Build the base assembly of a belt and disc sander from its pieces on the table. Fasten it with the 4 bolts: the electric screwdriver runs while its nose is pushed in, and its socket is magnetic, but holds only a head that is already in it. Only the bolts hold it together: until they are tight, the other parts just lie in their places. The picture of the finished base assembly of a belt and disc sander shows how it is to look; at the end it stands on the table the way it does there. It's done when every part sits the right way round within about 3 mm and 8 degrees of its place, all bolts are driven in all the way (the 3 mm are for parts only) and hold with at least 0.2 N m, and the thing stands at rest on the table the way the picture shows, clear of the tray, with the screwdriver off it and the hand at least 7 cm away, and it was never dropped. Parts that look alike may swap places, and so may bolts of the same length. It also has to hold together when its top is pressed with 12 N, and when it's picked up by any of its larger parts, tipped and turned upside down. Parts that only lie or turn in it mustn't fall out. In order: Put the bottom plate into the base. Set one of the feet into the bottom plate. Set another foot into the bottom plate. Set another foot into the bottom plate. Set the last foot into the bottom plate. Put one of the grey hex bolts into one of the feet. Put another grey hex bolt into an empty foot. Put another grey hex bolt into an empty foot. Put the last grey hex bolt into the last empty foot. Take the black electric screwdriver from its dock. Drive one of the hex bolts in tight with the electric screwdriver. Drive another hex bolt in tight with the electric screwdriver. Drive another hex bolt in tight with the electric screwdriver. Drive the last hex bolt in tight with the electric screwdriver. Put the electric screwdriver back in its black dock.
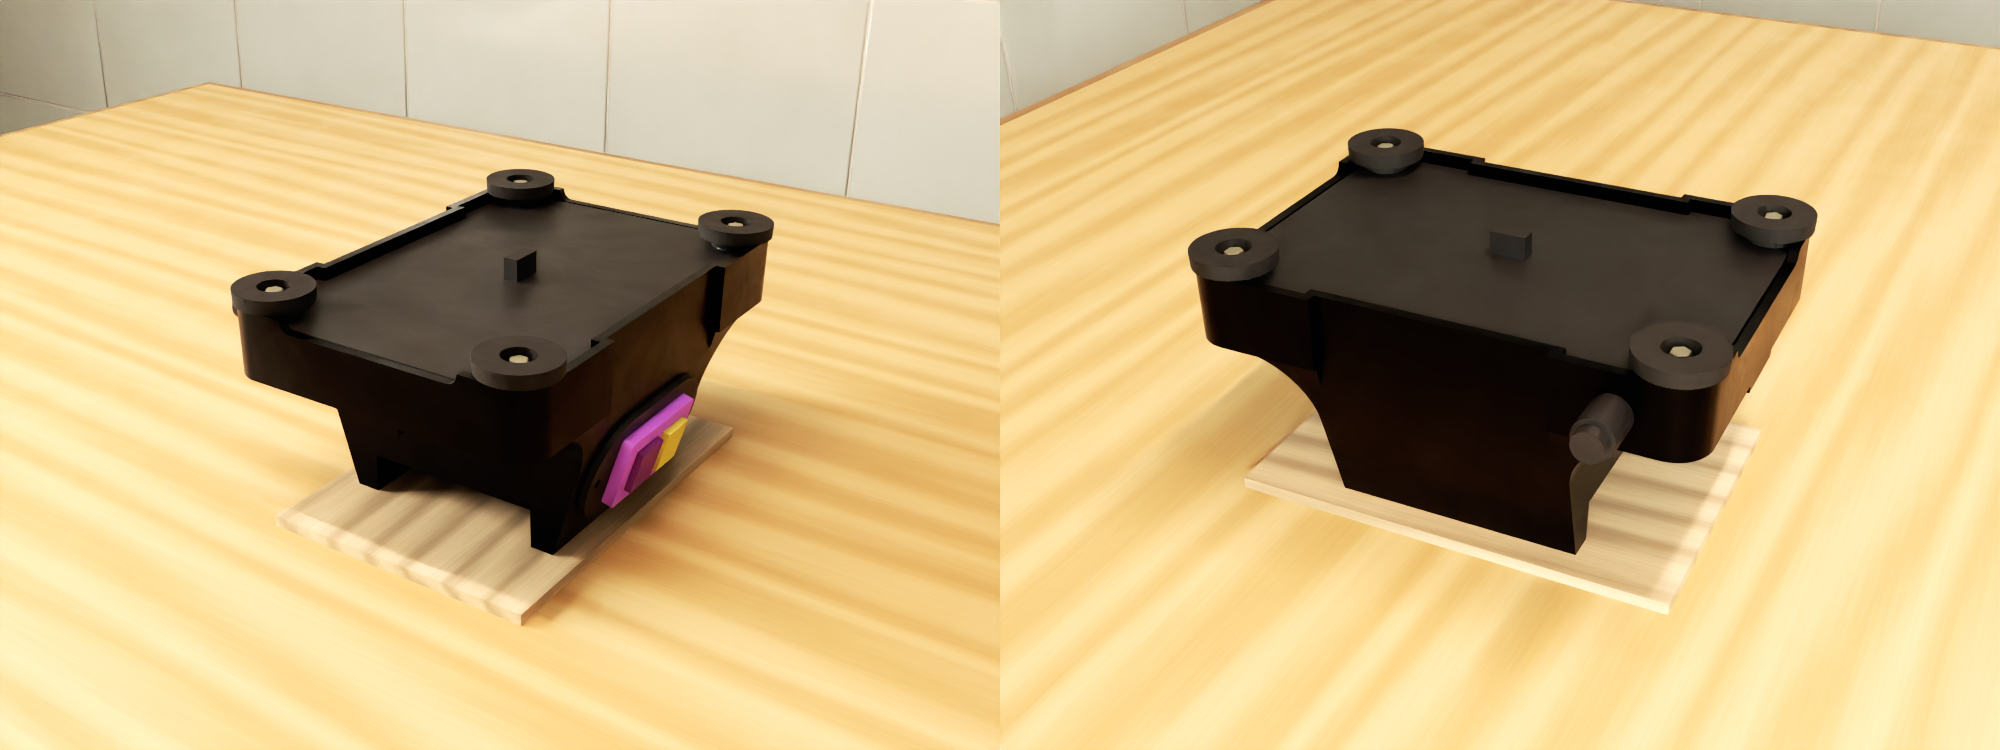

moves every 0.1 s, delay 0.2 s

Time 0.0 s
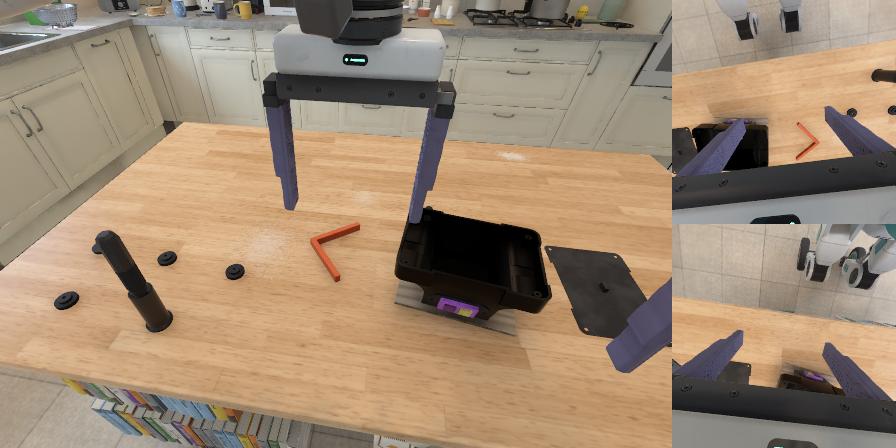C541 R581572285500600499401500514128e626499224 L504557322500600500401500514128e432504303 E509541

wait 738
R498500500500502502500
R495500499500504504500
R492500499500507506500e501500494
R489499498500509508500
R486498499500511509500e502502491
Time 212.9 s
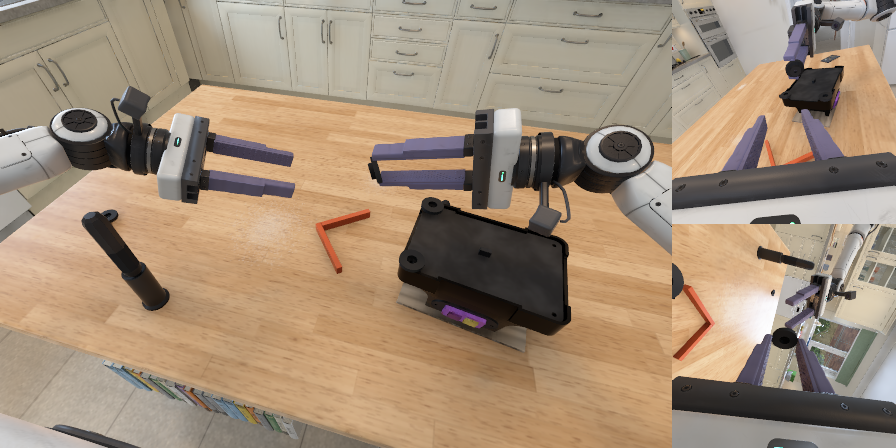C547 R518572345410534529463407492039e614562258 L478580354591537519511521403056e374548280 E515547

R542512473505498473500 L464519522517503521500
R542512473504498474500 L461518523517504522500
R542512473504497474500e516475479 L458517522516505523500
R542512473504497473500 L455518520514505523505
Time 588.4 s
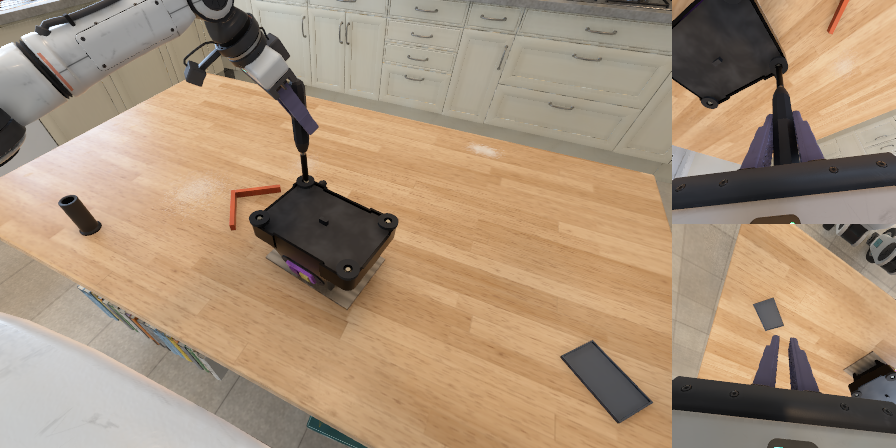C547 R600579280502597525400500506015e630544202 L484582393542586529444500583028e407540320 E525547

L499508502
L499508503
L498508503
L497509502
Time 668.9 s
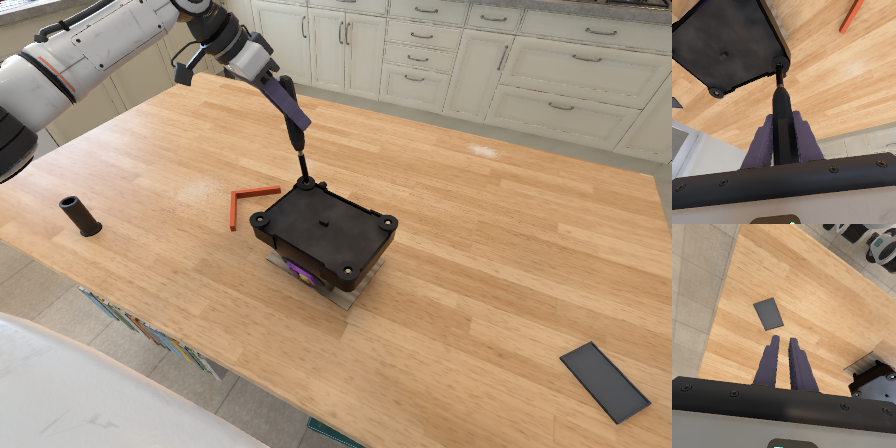C547 R600580280502597525400500506015e630545201 L481582395553583520444516582028e407543320 E525547

hold
hold
hold
hold
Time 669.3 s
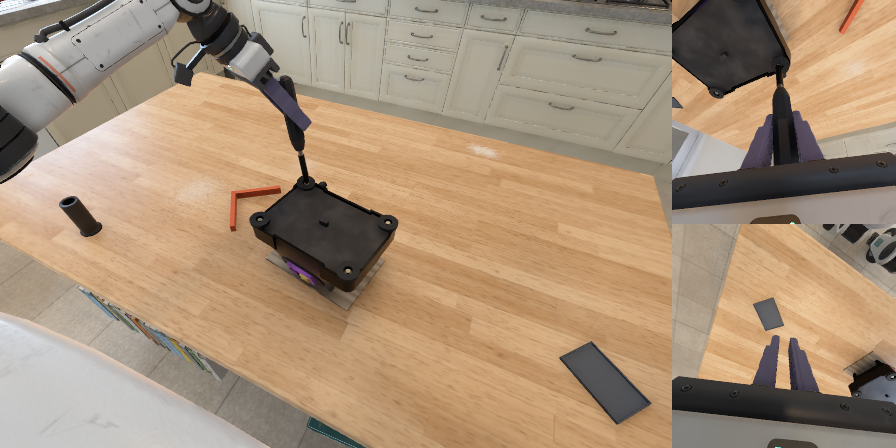C547 R600580280502597525400500506015e630545201 L481582395553583520444516582028e407543320 E525547

hold
hold
hold
hold
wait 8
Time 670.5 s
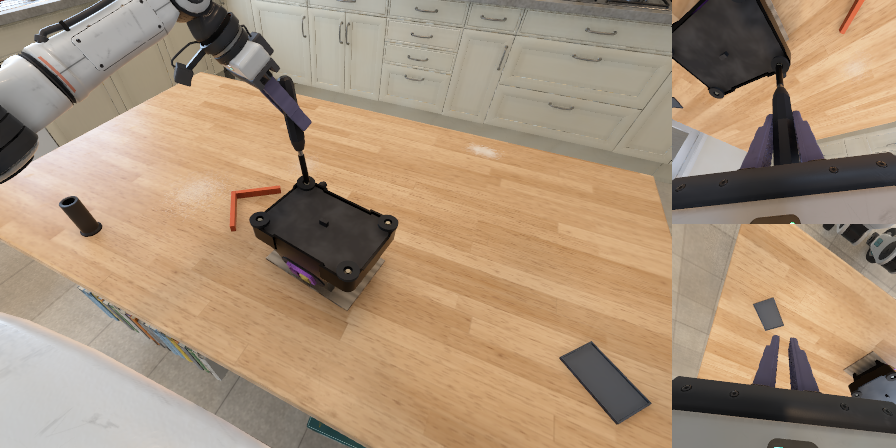C547 R600580280502597525400500506015e630545201 L481582395553583520444516582028e407543320 E525547

hold
hold
hold
hold
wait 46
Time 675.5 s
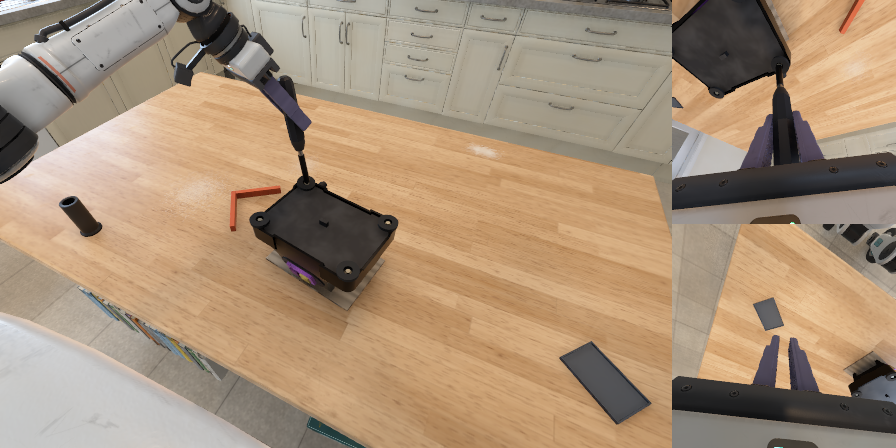C547 R600580280502597525400500506015e630545201 L481582395553583519444516582028e407543320 E525547

hold
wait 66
L501499499501500500500
L502499498502500502500
L503498497503500503500
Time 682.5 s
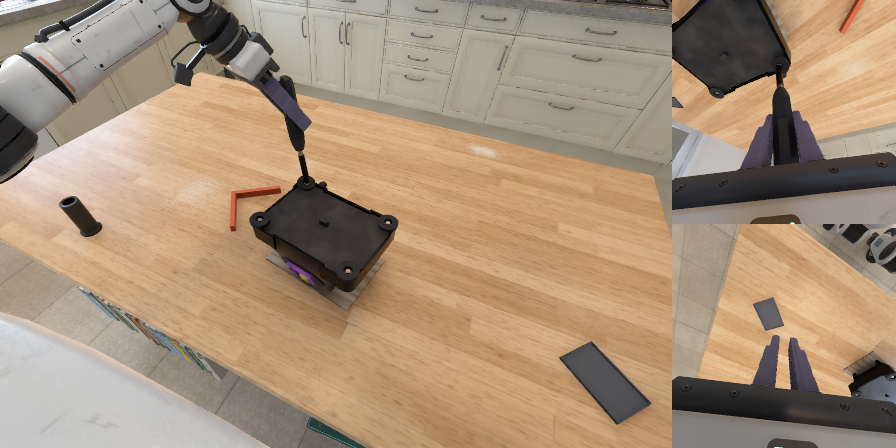C547 R600580280502597525400500506015e630545201 L481582395553583520444516582028e407543320 E525547

L504498497502500503500
L504499497502500503500
L504499497503500503500
L503499497503500503500
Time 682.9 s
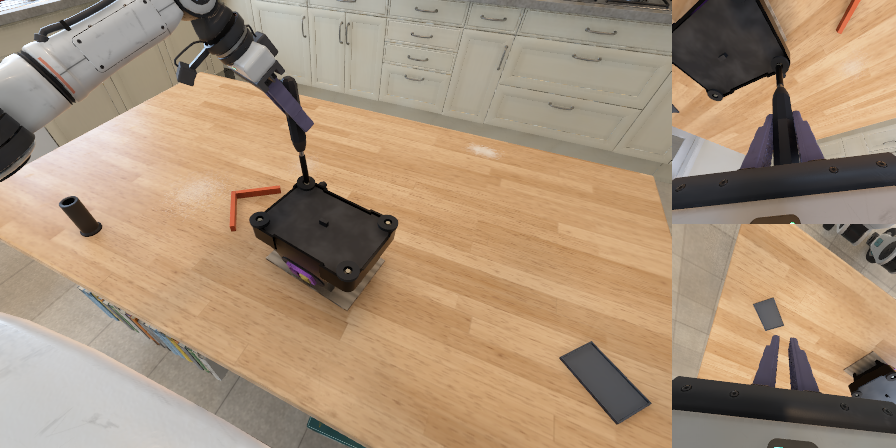C547 R600580280502597525400500506015e630545201 L482582394549584522444511582028e407543320 E525547

L503499497502500503500
L504499497502501503500
L504499497503500503500
L504500497503500503500e500495500
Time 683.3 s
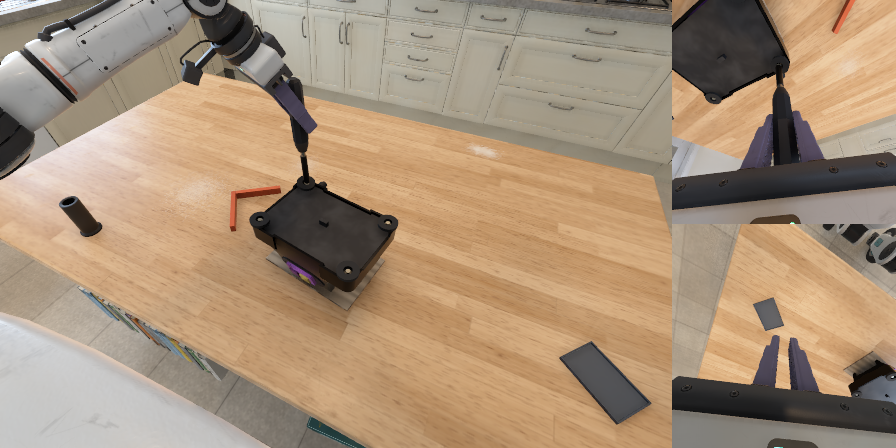C547 R600580280502597525400500506015e630545201 L484582393545586526444505582028e407542320 E525547

Re500500500 L504500497503500503500
L504500497502500503500e501497501
L504500497502500503500
L503499497502500503500
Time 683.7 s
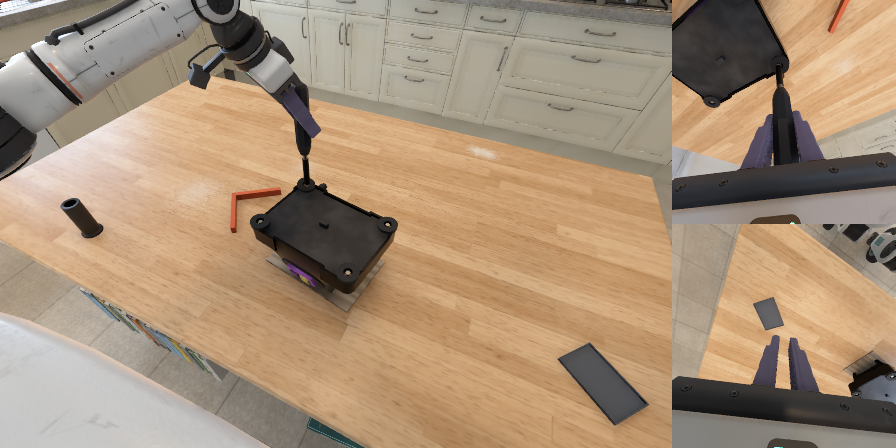C547 R600580280502597525400500506015e630545201 L486582392540587530443498582028e408542320 E525547

L503500497503500503500
L503500497502500504500
L504500497502500504500
L504500497502500504500
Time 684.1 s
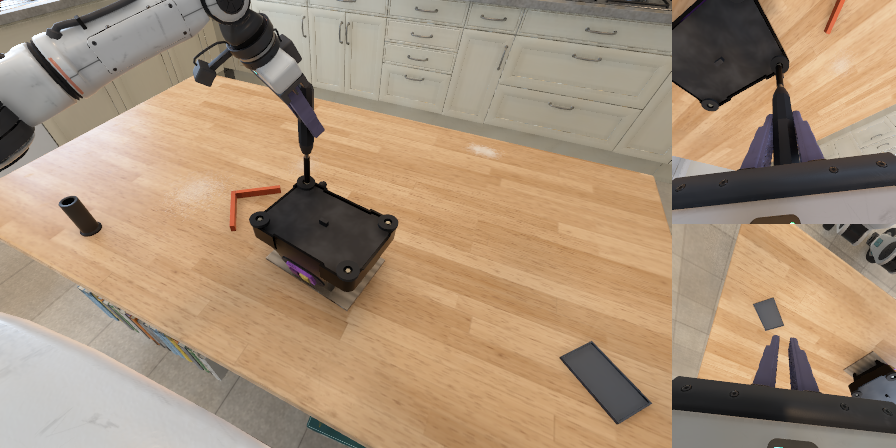C547 R600580280502597525400500506015e630545201 L487582390536587533444493582028e409540321 E525547

L503500497503501503500
L503500497502501503500
L503501497502500503500
L505501496502500503500
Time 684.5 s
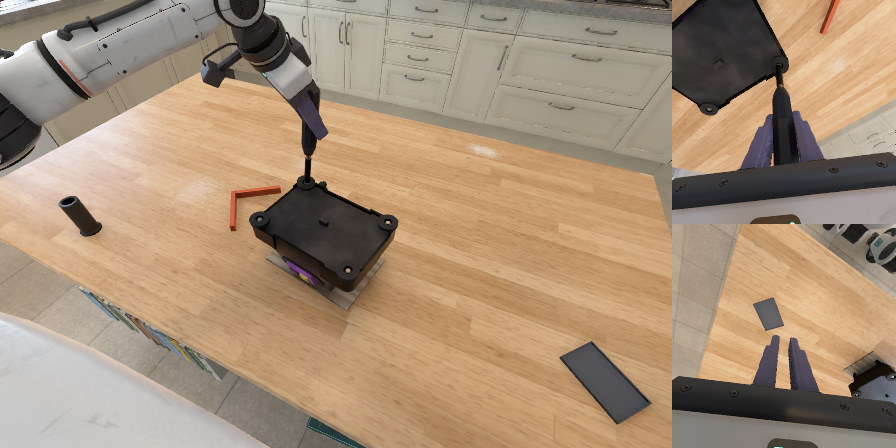C547 R600580280502597525400500506015e630545201 L489582389531588536445487582028e410540321 E525547

L504500497502500503500
L503500497501500502500
L502500498501500502500
hold
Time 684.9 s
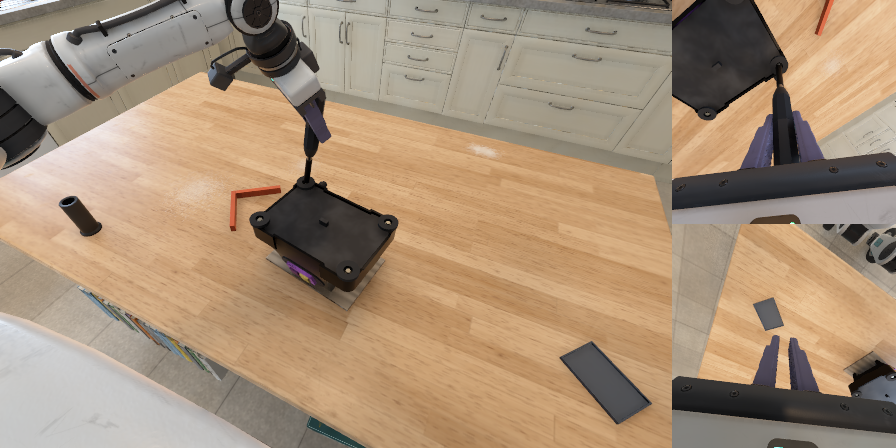C547 R600580280502597525400500506015e630545201 L490583388526588539445480581028e411540322 E525547

hold
hold
hold
hold
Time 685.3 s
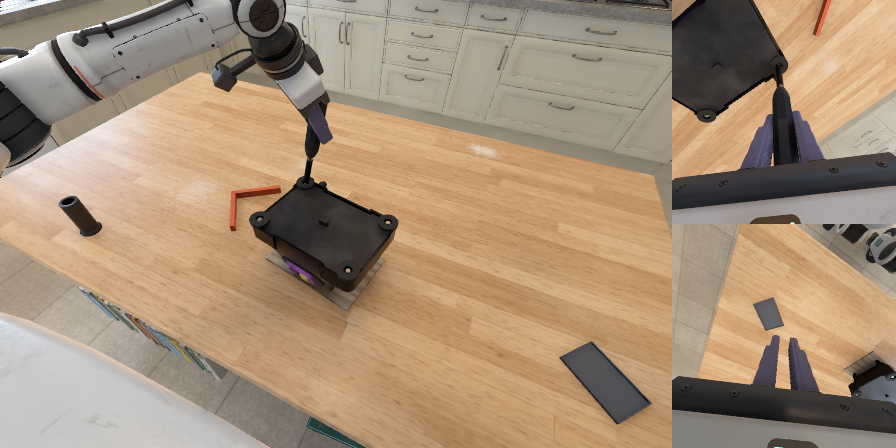C547 R600580280502597525400500506015e630545201 L491583388525588540446479581028e412540322 E525547

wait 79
L499499501499500499500
L497499502498500498500
L496499502498500497500
L496499502498500497500
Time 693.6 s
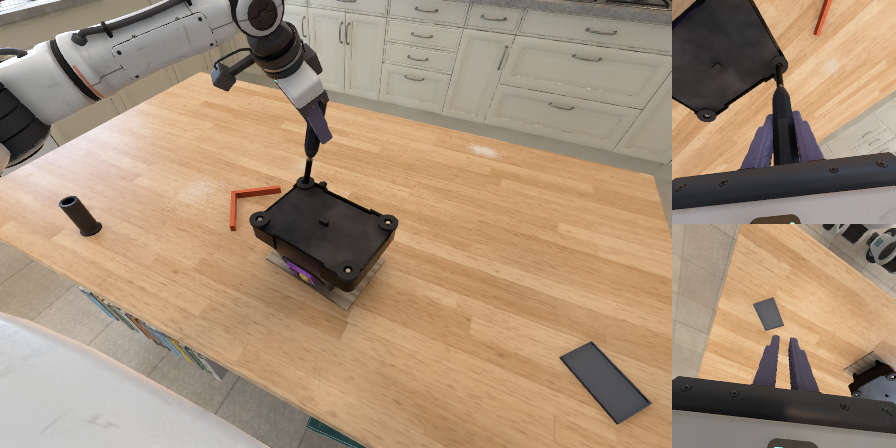C547 R600580280502597525400500506015e630545201 L490583389526588538446481582028e411540322 E525547

L496498502498500497500
L496498503498499497500
L496498503498499497500
L496498503498500498500
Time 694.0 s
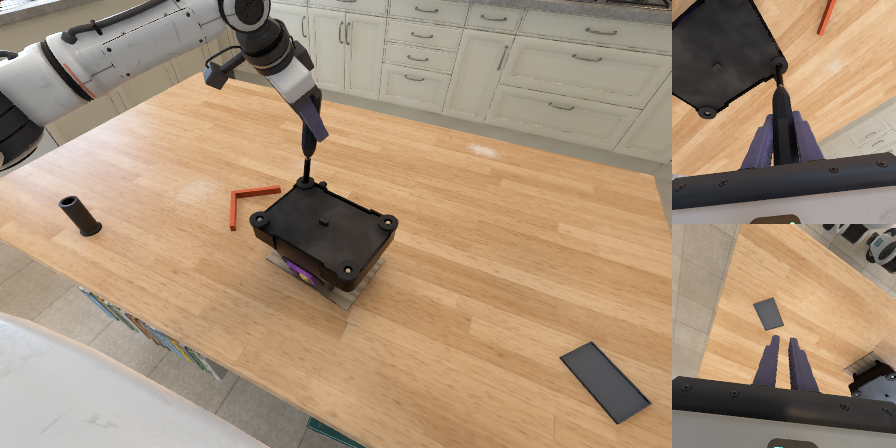C547 R600580280502597525400500506015e630545201 L489583390531588536444486582028e410540321 E525547

L496498502498500498500
L496498502498500497500
L496499503498500497500
L496499503498500497500
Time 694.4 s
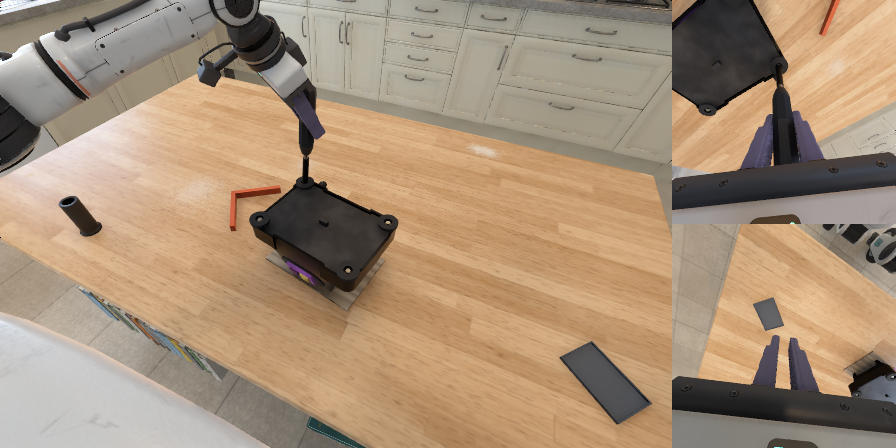C547 R600580280502597525400500506015e630545201 L487583391534588533444491582028e409541321 E525547

L497498502498500497500
L496498502499500497500
L496499502499500498500
L496499503498500498500
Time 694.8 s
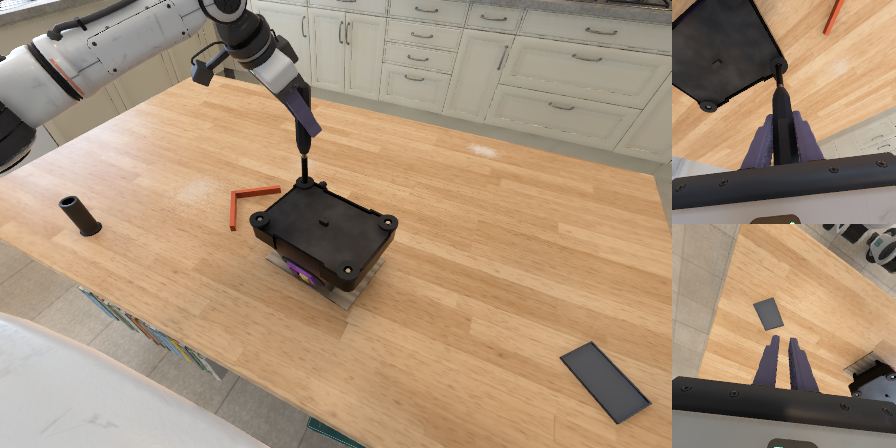C547 R600580280502597525400500506015e630545201 L485583392539587531444496583028e408541320 E525547

L497499503498500497500
hold
L499500500
L500501500500500500500
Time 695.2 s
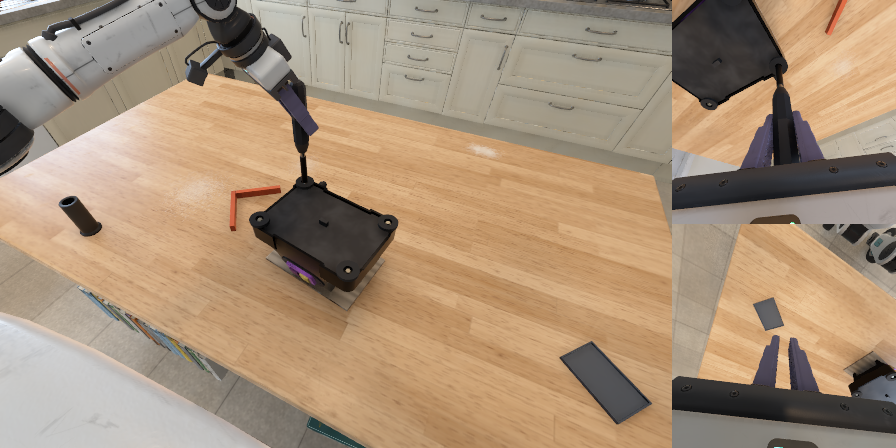C547 R600580280502597525400500506015e630545201 L484583393541587528444500583028e407542320 E525547

L500502501
L500503501
L500505501
L499505500
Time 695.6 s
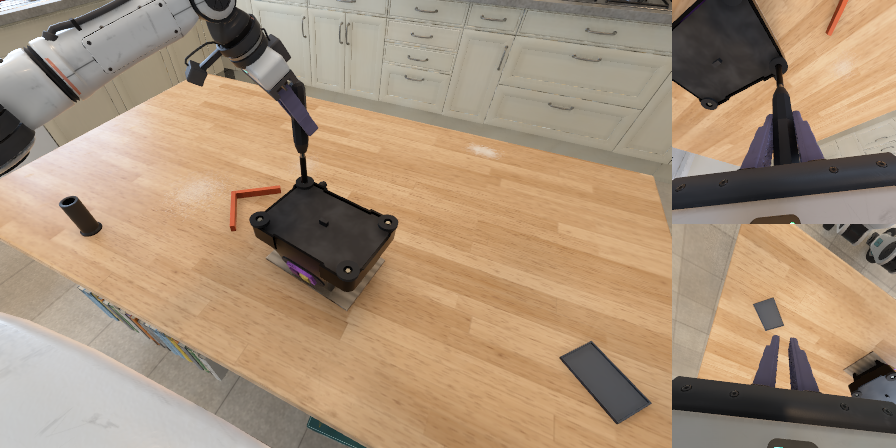C547 R600580280502597525400500506015e630545201 L484583393541587528444500583028e408542320 E525547

hold
hold
L500505499
L501505499
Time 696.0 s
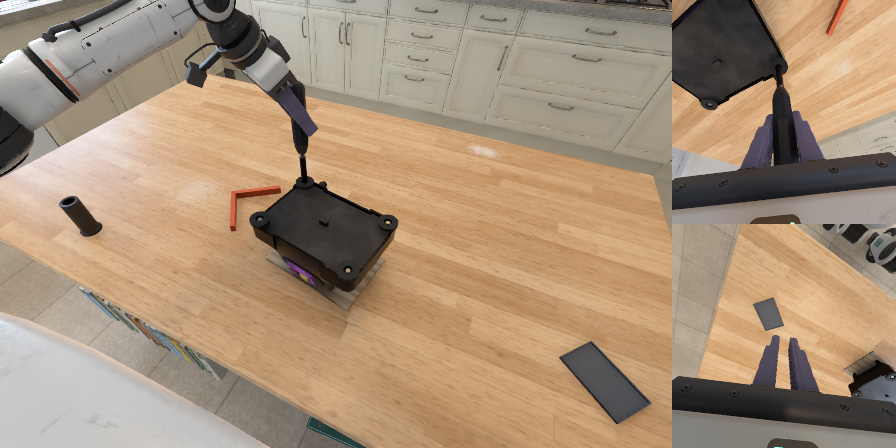C547 R600580280502597525400500506015e630545201 L484583393542586528444500583028e407542320 E525547

hold
L501505501
hold
L501505501
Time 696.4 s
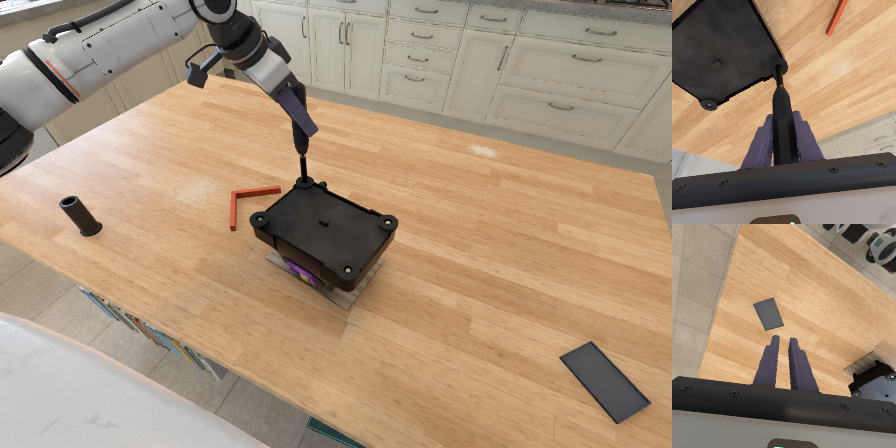C547 R600580280502597525400500506015e630545201 L484583393541587528444500583028e407542320 E525547

L500505502
hold
L499505501
L499505500
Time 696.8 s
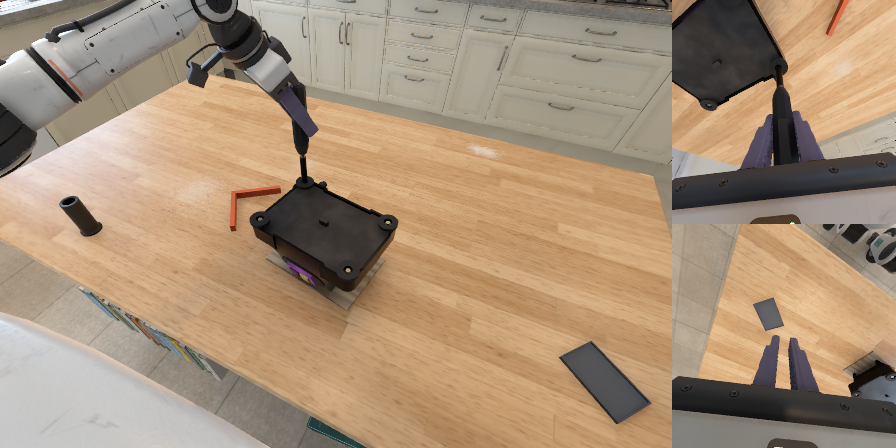C547 R600580280502597525400500506015e630545201 L484584394541587528444501583028e408542320 E525547

L499505499
hold
L500505499
L501505499
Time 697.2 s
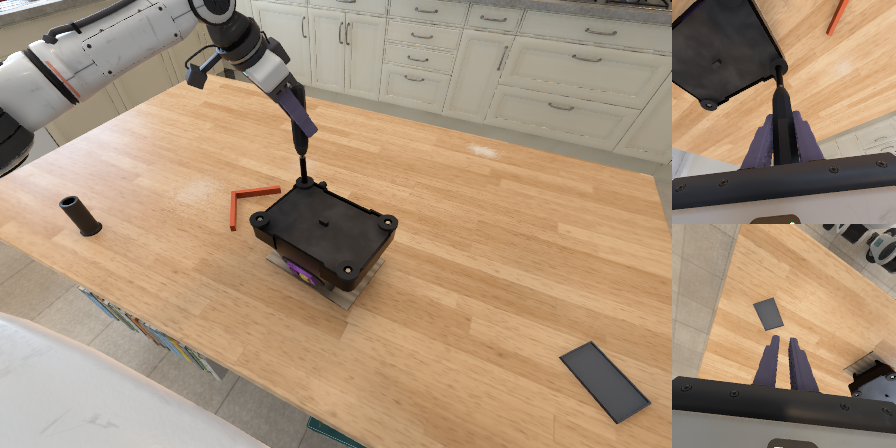C547 R600580280502597525400500506015e630545201 L484584393542586528444500583028e407542320 E525547

L502505499
L502505500
L502505501
L501505502
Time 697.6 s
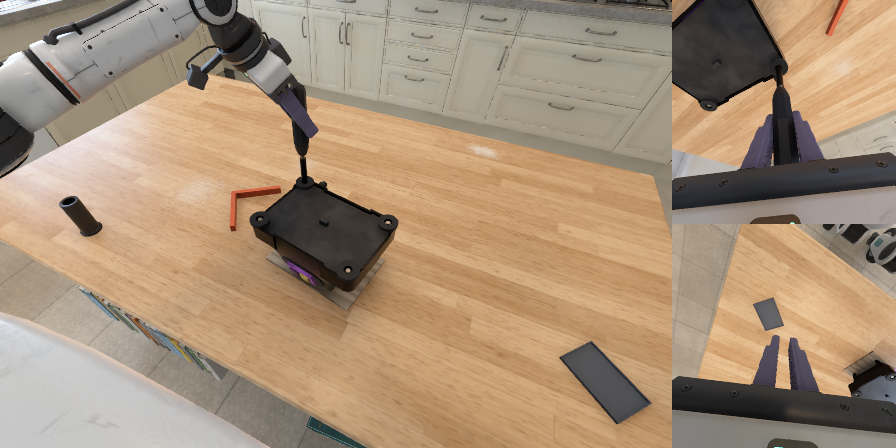C547 R600580280502597525400500506015e630545201 L484584393541587529444499583028e407542320 E525547

L500505502
L499505501
hold
L499505500
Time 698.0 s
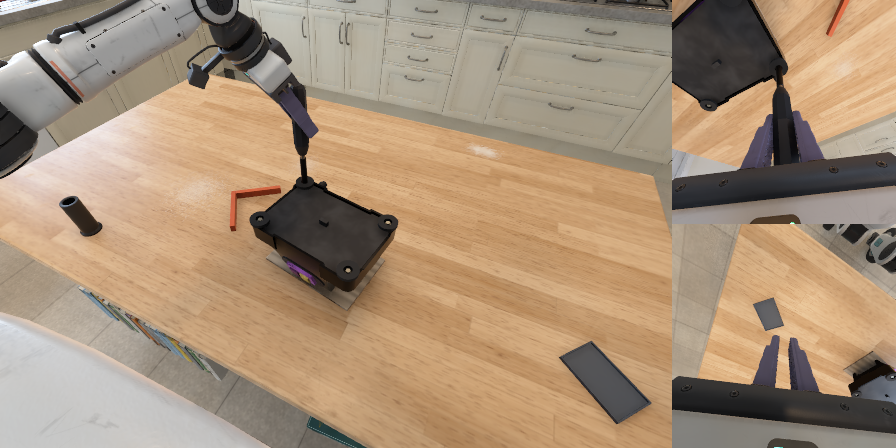C547 R600580280502597525400500506015e630545201 L484584394541587528444500583028e408542320 E525547

hold
L500505500
L501505500
hold
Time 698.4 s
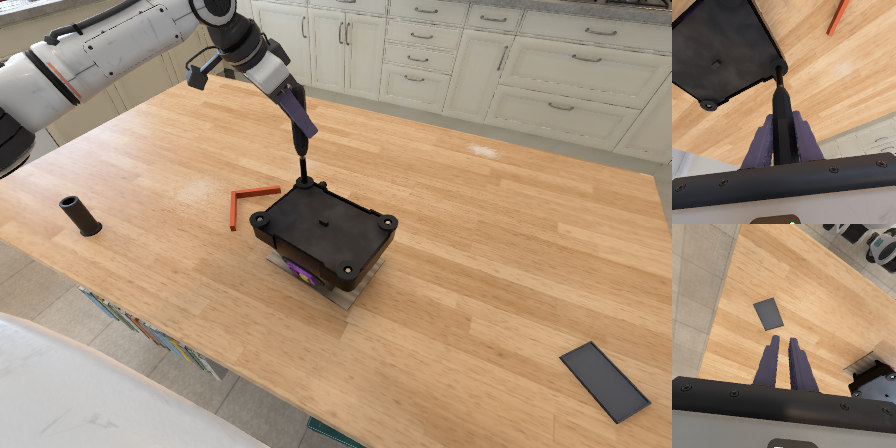C547 R600580280502597525400500506015e630545201 L484584393542587528444500583028e407542320 E525547

hold
L500505500
hold
L500505500
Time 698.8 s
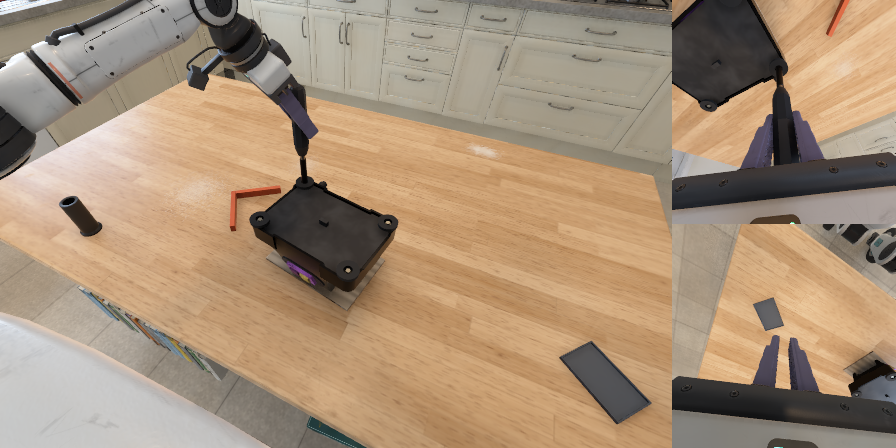C547 R600580280502597525400500506015e630545201 L484584393541587528444500583028e407542320 E525547

hold
L500505500
hold
L500506500
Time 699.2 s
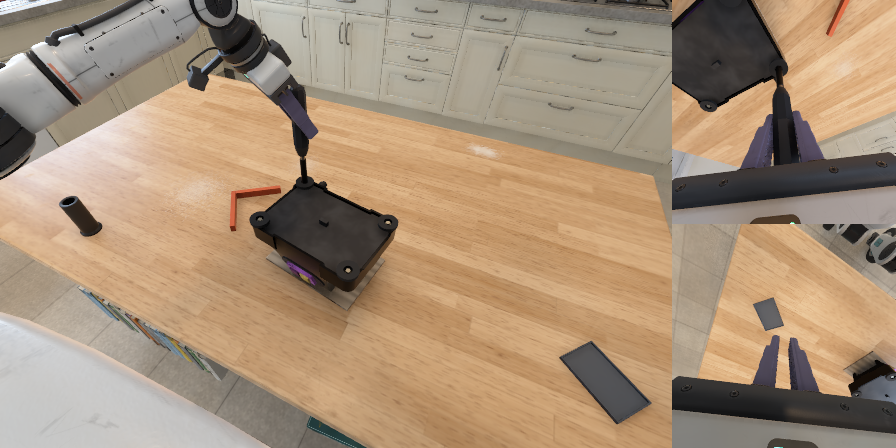C547 R600580280502597525400500506015e630545201 L484585393541587528444500583028e407543320 E525547

hold
hold
hold
hold
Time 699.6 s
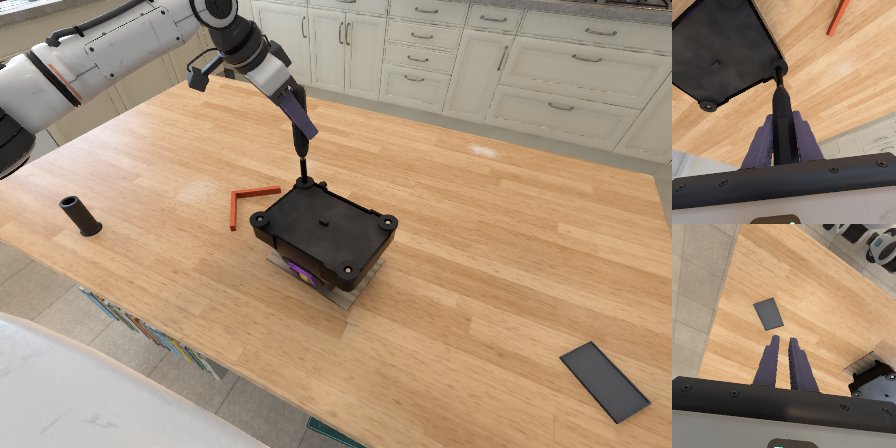C547 R600580280502597525400500506015e630545201 L484585393541587528444500583028e407543320 E525547

hold
hold
hold
hold
